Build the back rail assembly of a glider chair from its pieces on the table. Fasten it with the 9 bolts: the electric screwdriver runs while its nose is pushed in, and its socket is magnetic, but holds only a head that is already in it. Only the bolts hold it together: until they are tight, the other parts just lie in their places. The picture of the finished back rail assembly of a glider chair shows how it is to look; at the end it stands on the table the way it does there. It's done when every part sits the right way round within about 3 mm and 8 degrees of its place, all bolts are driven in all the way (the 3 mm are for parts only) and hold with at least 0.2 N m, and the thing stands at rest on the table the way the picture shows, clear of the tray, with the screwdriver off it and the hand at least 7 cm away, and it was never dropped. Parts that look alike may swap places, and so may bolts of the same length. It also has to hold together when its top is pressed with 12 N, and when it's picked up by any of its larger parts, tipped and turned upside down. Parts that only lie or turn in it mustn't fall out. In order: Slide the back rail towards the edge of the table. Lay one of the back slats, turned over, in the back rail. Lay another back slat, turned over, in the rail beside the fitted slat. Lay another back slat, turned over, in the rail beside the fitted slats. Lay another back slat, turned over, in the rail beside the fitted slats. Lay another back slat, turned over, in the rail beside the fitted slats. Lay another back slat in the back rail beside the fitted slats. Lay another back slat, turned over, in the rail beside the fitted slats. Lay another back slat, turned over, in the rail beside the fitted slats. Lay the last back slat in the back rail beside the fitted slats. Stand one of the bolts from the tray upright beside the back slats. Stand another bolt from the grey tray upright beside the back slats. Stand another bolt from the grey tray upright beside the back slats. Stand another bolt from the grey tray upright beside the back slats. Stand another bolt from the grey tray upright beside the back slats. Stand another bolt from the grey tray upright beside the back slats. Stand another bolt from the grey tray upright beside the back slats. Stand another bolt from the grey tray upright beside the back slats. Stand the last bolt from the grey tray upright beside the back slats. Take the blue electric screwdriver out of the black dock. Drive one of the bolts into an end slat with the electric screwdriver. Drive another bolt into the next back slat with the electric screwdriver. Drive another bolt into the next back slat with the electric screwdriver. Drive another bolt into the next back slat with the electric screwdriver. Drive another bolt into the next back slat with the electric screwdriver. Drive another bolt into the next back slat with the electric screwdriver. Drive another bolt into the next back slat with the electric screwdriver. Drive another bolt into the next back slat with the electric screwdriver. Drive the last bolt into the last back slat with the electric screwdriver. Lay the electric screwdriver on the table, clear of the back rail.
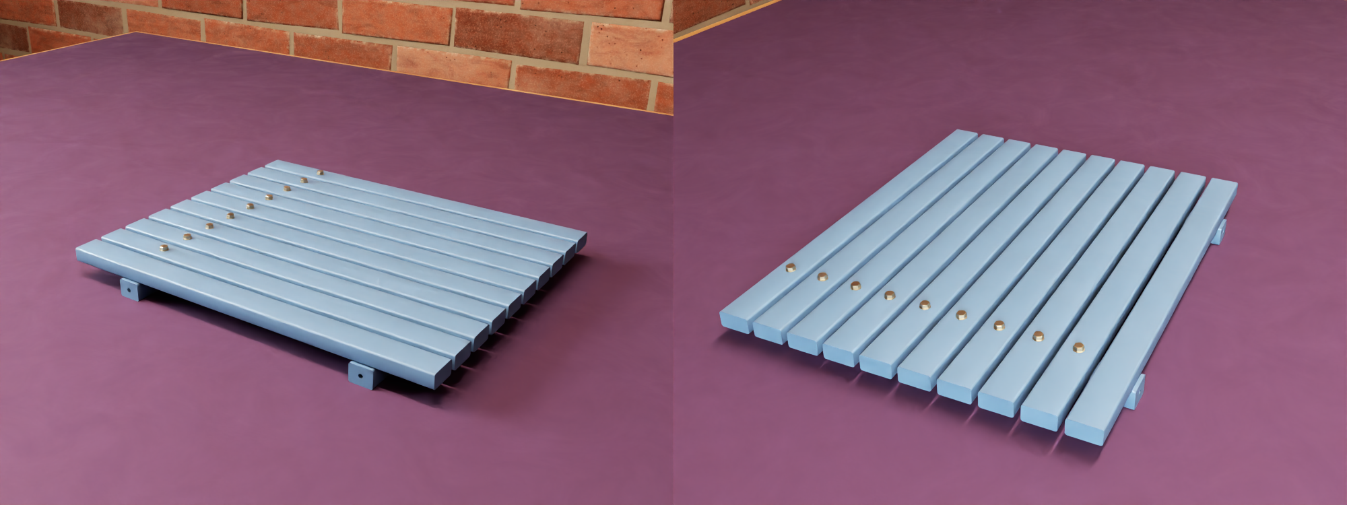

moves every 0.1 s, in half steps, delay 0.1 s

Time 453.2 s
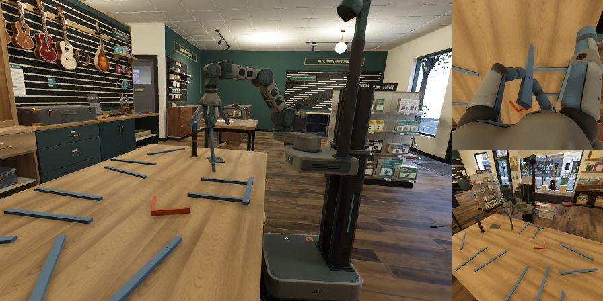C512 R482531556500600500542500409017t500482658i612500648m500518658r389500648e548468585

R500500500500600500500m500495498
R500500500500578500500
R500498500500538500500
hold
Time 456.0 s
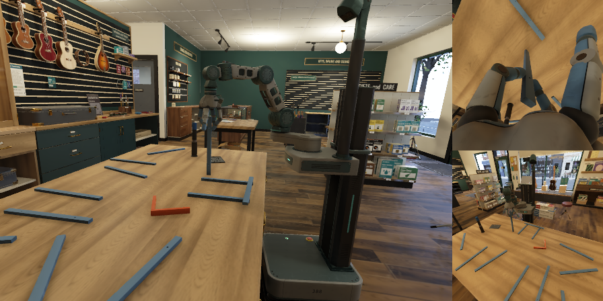C512 R481534551500600500402499517017t500482658i612500648m500518658r389500648e546467579

R487508436e473520464
R485514435
R487516436
R487518432
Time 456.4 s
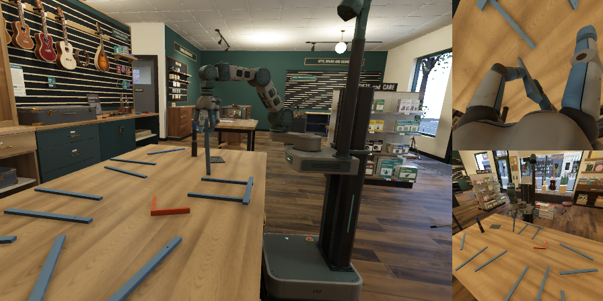C512 R478536537500600501402500517017t500482658i612500648m500518658r389500648e540471570

R489522432
R491526436
R489530436
R487534436
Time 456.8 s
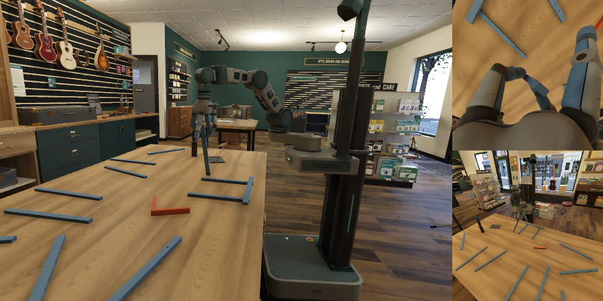C512 R475541522500600501402500517018t500482658i612500648m500519658r389500648e535475560

R488538440
R490540444
R489544446
R491550446
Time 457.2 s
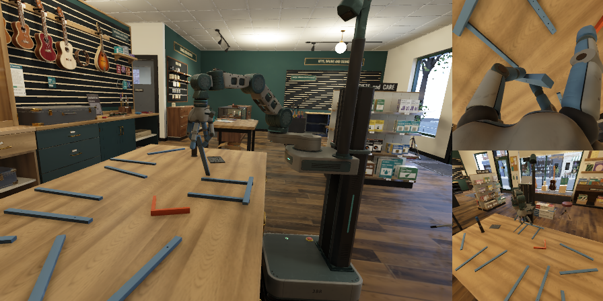C512 R473549510500600501401500517018t500482658i612500648m500519658r389500648e531482550

R491552450
R492552454
R494554459e486540470
R495558463
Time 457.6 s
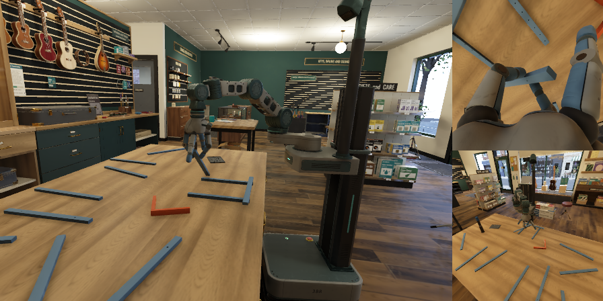C512 R471562498500600501401500517018t500482658i612500648m500519658r389500648e527489542

R497560467
R496560469
R497558477
R496556483
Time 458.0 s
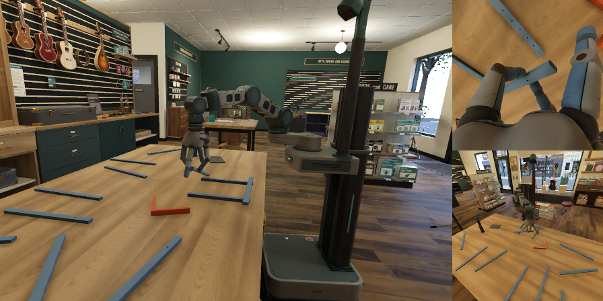C512 R470574492500600501401500517018t500482658i612500648m500519658r389500648e525497536

R496552487
R497548490
R499538494
R499530496
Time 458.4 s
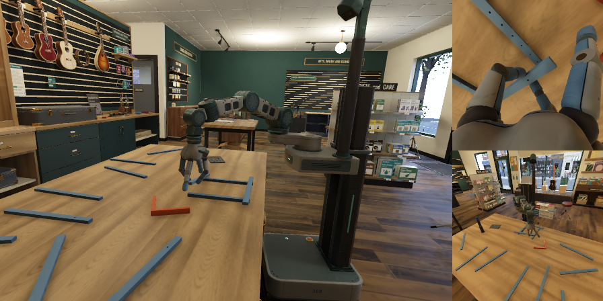C512 R470585490500600501401500517018t500482658i612500648m500519658r389500648e524502533

R498524498
R500520498
R500514498
R500508500
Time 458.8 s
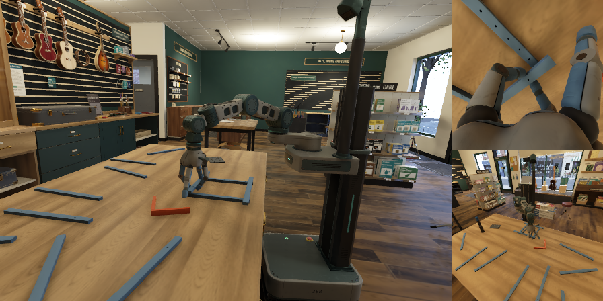C512 R469590489500600501401500517018t500482658i612500648m500519658r388500648e523504532

R500506500
hold
hold
hold
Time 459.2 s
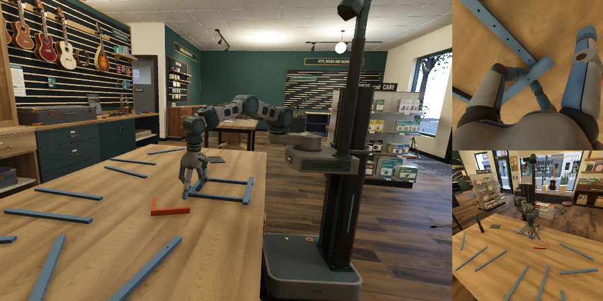C512 R470590489500600502401499517018t500482658i612500648m500519658r388500647e523505532

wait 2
Rt500502499m500496498
Rt500501500m500499500r501500500
Rt500499500m500501500r501500500
Rt500497500m500503500r500500501
Rt500494499i501500499m500505499r501500501
Rt500486499i506500495m500513499r496500497
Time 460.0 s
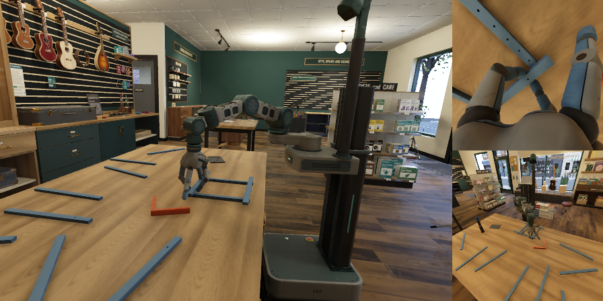C512 R469590489500600501401499517022t500480658i612500648m500521658r387500647e523505532

Rt500488500i509500493r495500496
Rt500493500i509500493m500508500r493500494
Ri506500495m500503500r490500492
Ri503500497r493500494
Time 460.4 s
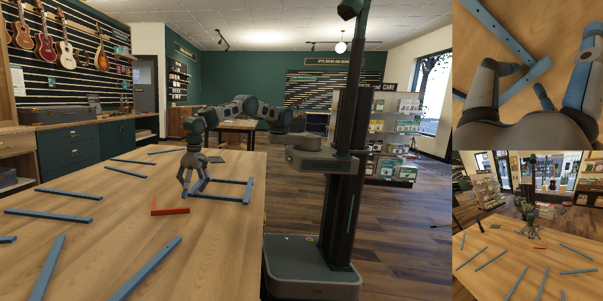C512 R469591489500600501401499517046t500467657i621500641m500532657r381500642e523505532

Ri502500498r497500497
hold
hold
hold
hold
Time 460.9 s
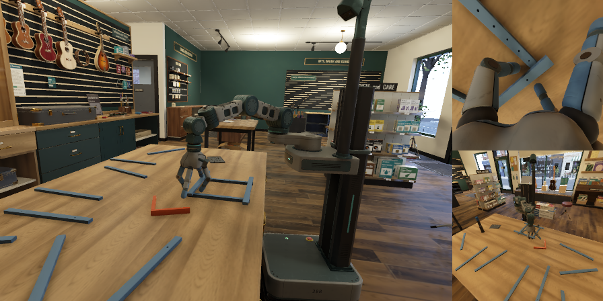C512 R469591489499600500401499517046t500467657i624500638m500533657r376500638e523505533

R500500500
hold
R500498500
R500494500
R500488502500502500500
R501480504500506500500
R501472506500512500500
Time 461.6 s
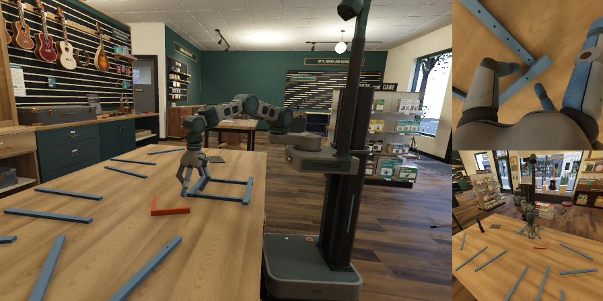C512 R469588489499600500402499519046t500467657i624500638m500533657r376500638e523503533

R501466508500522500500e505486511
R500468512500532500500
R502470516500546500500
R503474521500554500500
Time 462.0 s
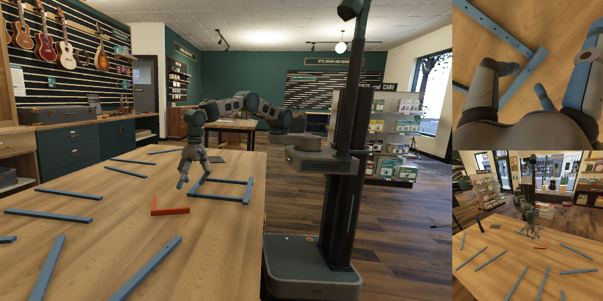C512 R470581492499600500409499542046t500467657i624500638m500533657r376500638e525499536

R505476523500556498500
R505476521500554498500
R501480518500550500500
R502486514500540500500
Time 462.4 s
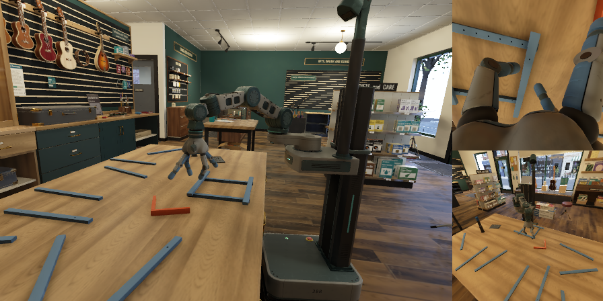C512 R471577496500600501433499574046t500467657i624500638m500533657r376500638e526494539

R503490510500526500500
R501494506500514500500
hold
hold
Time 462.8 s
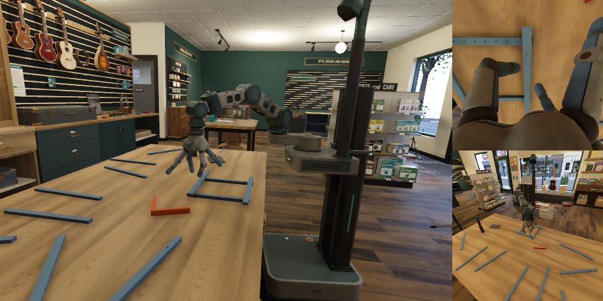C512 R471575498500600500443499582046t500467657i624500638m500533657r376500638e526492540

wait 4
Rt500496502i498500502m500504502r501500502
Rt500480505i491500507m500520505r509500508
Rt500461504i480500514m500536504r520500514
Rt500450499i474500516m500550499r526500516
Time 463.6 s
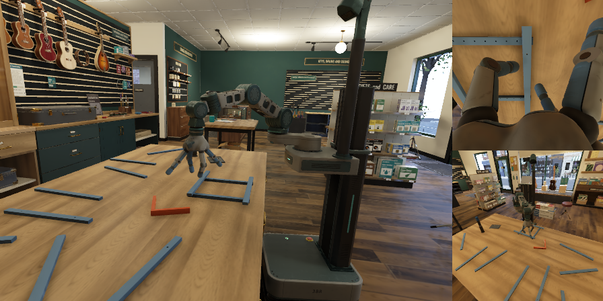C512 R471575497500600500443499582071t500454661i619500643m500544661r381500643e526492540

Rt500463496i478500512m500539497r522500512
Rt500478495m500527495
hold
Ri498500501
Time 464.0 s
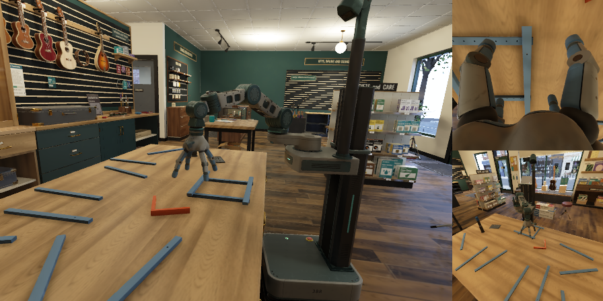C512 R471575497500600500443499582161t500409658i595500657m500589659r405500657e526492540

Rm500503499
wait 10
Rt500507500i493500500m500493500r508500500
R502500500t500512500i488500500m500488500r513500500
R502502502t500511500i488500500m500488500r512500500
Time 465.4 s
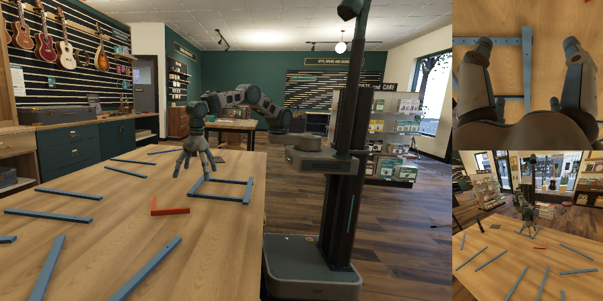C512 R471575497500600500443499582160t500411658i590500658m500590658r411500658e526492540

R501506506t500511500i489500500m500489500r512500500
R503508508t500511500i489500500m500489500r512500500
R503510508t500511500i489500500m500489500r512500500
R503510508t500511500i489500500m500489500r512500500
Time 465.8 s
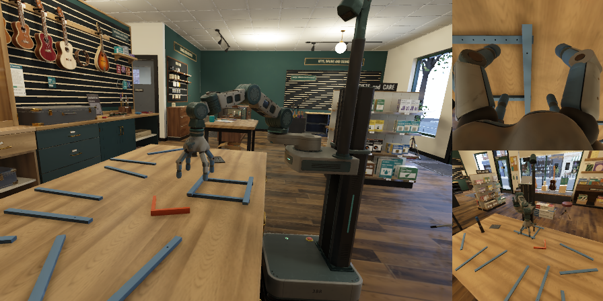C512 R471577499500600501443499582130t500427658i575500658m500575658r426500658e526492541

R501510508t500511500i489500500m500489500r512500500
R501510508t500511500i489500500m500489500r512500500
R501510508t500511500i489500500m500489500r512500500
R501510508t500511500i489500500m500489500r512500500e499508508
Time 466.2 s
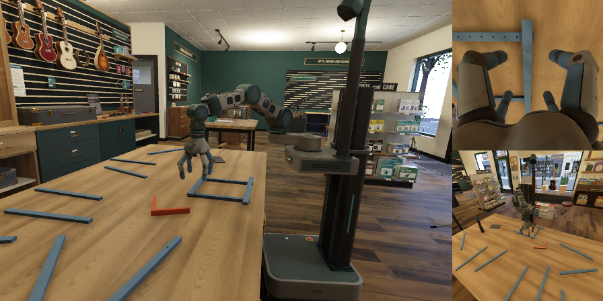C512 R472579500500600501443499582103t500441658i562500658m500562658r440500658e526492542

R501510508t500512500i488500500m500489500r512500500
R503510508t500512500i488500500m500488500r512500500
R503510508t500513500i488500500m500488500r512500500
R503512510t500506500i487500500m500487500r506500500
